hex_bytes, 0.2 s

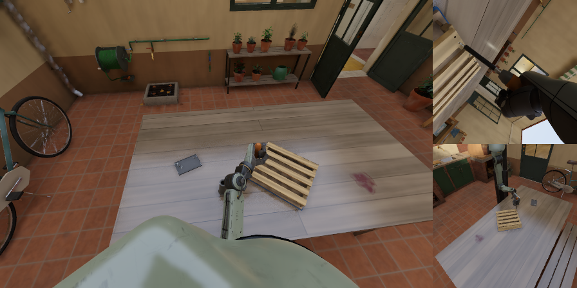R 265 630 477, 97 3 25, -25 6 97, 0, tips 44 76 123, 27 49 77, 8 48 77, -14 45 71. Base. Head 50 50. Camera 845, 0 77 64, 100 0 0

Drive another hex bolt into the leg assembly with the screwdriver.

80B80D7F9800800800FFF800800800800800800800800800800800800800800800800800
